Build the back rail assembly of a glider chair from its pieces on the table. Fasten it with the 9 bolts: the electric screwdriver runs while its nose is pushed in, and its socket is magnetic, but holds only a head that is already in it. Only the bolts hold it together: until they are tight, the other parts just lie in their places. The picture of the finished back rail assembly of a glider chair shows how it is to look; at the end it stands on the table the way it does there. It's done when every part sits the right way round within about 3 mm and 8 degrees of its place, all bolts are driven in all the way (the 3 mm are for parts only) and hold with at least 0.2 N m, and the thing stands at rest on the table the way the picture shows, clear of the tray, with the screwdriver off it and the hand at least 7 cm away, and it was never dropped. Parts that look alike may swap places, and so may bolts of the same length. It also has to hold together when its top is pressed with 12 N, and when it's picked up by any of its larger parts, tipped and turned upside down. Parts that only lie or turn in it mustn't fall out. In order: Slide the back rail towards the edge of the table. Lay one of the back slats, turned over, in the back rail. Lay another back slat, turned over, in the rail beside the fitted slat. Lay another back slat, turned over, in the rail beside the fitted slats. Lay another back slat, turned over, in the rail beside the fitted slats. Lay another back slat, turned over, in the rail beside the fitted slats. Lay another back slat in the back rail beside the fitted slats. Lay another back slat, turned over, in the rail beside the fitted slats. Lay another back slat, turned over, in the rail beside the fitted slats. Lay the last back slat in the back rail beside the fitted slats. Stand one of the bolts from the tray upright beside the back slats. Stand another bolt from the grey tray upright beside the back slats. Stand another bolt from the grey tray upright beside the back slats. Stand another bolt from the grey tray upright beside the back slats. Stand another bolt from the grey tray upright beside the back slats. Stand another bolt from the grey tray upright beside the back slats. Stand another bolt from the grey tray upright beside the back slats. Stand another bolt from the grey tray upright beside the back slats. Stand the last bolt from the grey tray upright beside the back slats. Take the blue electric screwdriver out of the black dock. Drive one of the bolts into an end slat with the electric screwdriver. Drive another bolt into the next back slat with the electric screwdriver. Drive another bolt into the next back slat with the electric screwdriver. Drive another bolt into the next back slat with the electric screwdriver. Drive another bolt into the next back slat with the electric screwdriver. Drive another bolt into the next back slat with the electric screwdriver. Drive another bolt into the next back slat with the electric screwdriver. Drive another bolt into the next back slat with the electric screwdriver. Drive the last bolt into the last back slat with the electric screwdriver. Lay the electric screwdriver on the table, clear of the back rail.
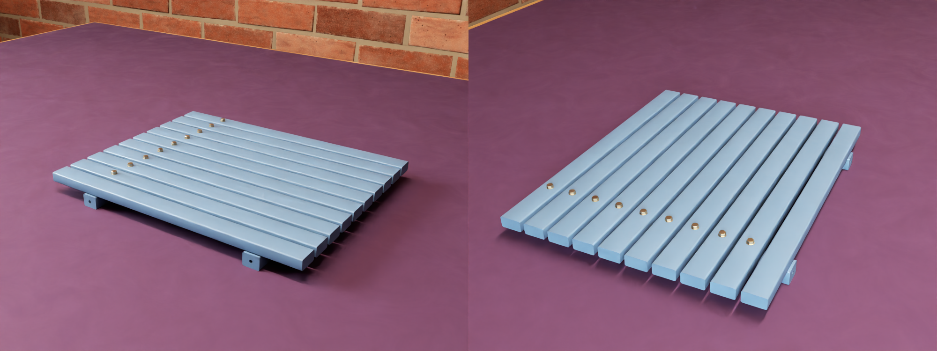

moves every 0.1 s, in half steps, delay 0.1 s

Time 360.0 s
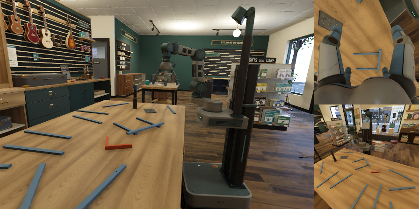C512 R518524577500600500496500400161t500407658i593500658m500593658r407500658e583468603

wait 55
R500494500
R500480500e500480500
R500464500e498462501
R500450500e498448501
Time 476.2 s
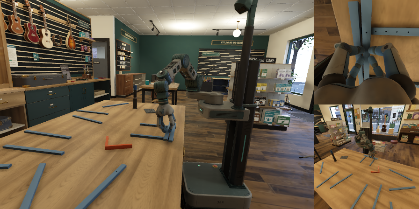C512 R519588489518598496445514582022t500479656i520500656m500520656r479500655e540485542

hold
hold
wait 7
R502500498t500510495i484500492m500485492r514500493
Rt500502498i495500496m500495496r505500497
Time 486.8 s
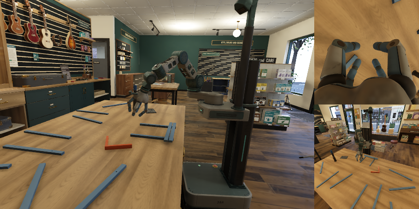C512 R461574536461591511520497598056t500463658i537500658m500538658r462500658e538479562

R418502569491528521500
R420504569489528523500e474530529
R422504570489526523500
R421500574489526523500
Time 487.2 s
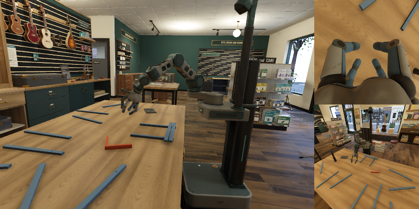C512 R443575551450585514539508592056t500463658i537500658m500538658r462500658e532485567

R419500571487526522500
R420502569487524522500
R422502570485524522500
R422504570484524524500
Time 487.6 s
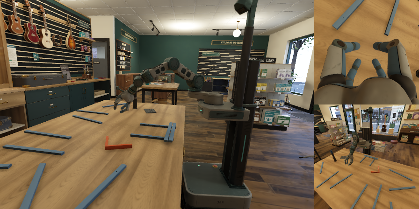C512 R426574567440578517554523581056t500463658i537500658m500538658r462500658e524492573

R420504569484522524500
R418504567483522524500
R420502566483520524500
R429504559485518522500
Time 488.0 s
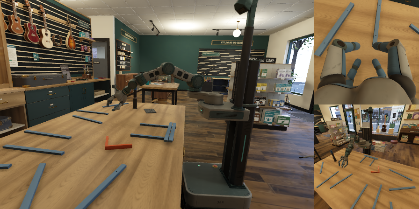C512 R408575582431570519561542567056t500463658i537500658m500538658r462500658e517502579

R442504550487514518500
R461504533490508513500
R480502515495504507500
R492500503
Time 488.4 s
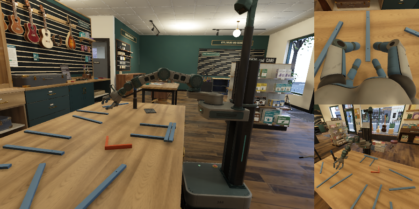C512 R398576592426564520562554557056t500463658i537500658m500538658r462500658e513509582

hold
hold
hold
hold
hold
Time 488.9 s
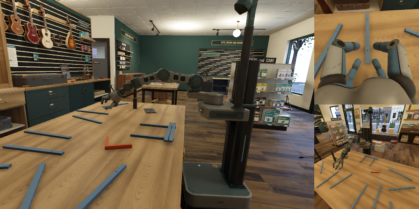C512 R397576592425563521562554557056t500463658i537500658m500538658r462500658e512510582

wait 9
R500504502
R496508501
R491518505
R489528509
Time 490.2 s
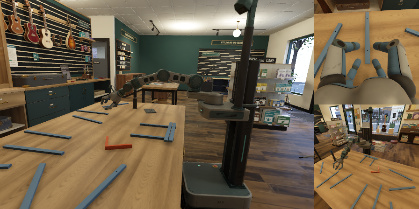C512 R396578593425563521562554557056t500463658i537500658m500538658r462500658e512512582

R489534509
R489532509
R491530505
R495526503
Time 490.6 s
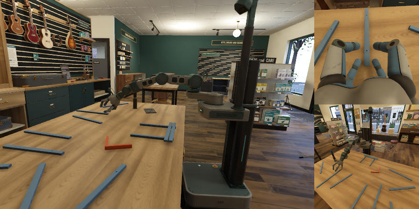C512 R394585594426564521562554557056t500463658i537500658m500538658r462500658e509519581

R498520502
R500518500
R500514500
R500512498
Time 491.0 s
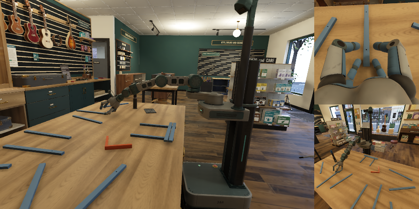C512 R393589594425563521562554557056t500463658i537500658m500538658r462500658e509522581

R500506500
Rr499500500
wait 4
Rt500502500i498500500m500499500r501500500
R502506500t500513500i487500500m500489500r511500500
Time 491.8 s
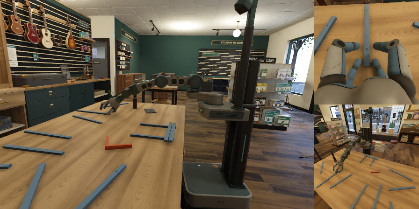C512 R393589594425563521562554557055t500463658i537500658m500537657r464500657e509522580

Rm500489500r512500500
R500506502t500513499i487500499m500489500r512500500
R500506502t500506500i494500500m500495500r505500500
R500506500t500504500i495500500m500501500r499500500
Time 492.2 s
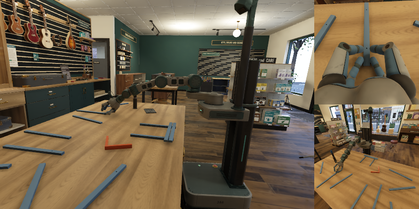C512 R394590594425563521562554557029t500478657i523500657m500526658r475500658e509523581

R500506500t500501499i497500498m500496498r505500498
R500508500t500504497i492500496m500490496r510500496
Rt500507495i488500493m500485493r516500493
Rt500506497m500485494
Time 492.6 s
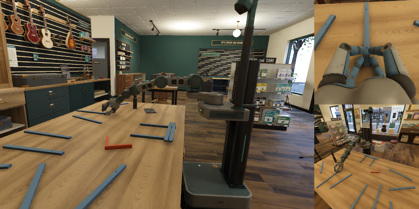C512 R394591594425563521562554557023t500483655i515500654m500525657r476500657e509524580

Ri494500497
Rm500486494
Ri499500500
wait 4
Re497490495
Re491478489
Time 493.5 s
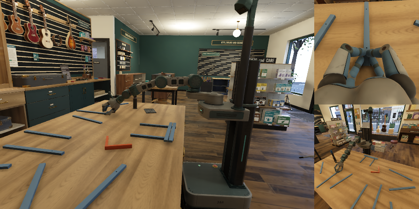C512 R394591594425563521562555557020t500486653i510500651m500525657r476500657e509523580

Re490476484
Re490480482
hold
Re497494481
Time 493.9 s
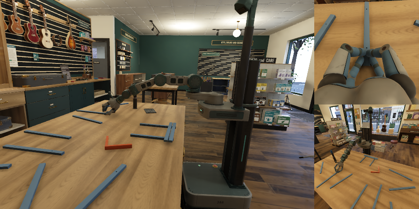C512 R394591594425563520561555557020t500486653i510500651m500525657r476500657e507519577

Re499500476
Re501506478
Re505514480
Re509522481
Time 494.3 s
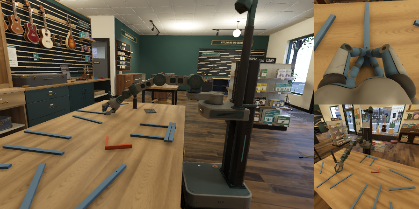C512 R394591594425563520561555557020t500486653i510500651m500525657r476500657e507520573

R502504500e508520483
R508502499
R517504496
R534504491
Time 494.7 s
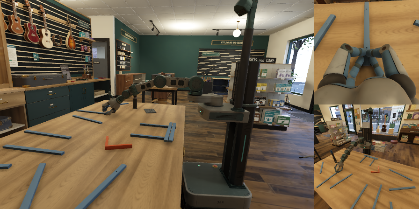C512 R395591594425563520561555557020t500486653i510500651m500525657r476500657e509520570

R551502483
R568504479
R578504479e534442471
R582504479
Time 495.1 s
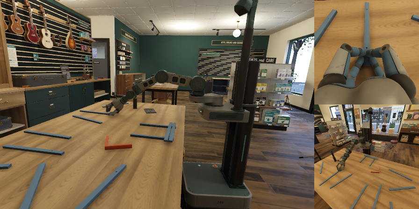C512 R408591591425563521561555557020t500486653i510500651m500525657r476500657e514508565

R584504475
R586506478
R588506478
R586504478
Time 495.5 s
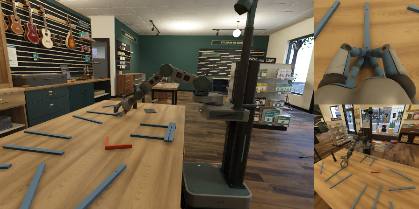C512 R424591587425562521561555557020t500486653i510500651m500525657r476500657e522497561

R584504477
R584504477
R586502478
R584502477
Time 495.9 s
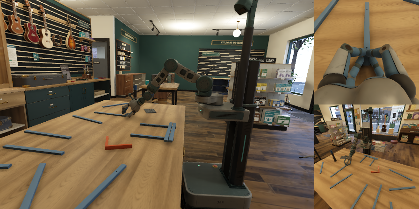C512 R441591582425563521561555557020t500486653i510500651m500525657r476500657e530489558

R580502477
R578502479
R580504479
R582502479
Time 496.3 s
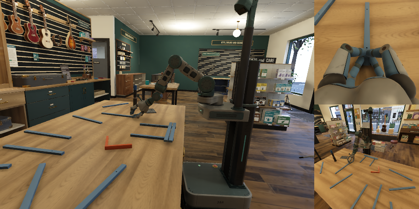C512 R458591577425563521561555557020t500486653i510500651m500525657r476500657e536484556

R582502477
R580504479e533488495
R569504481
R551504485
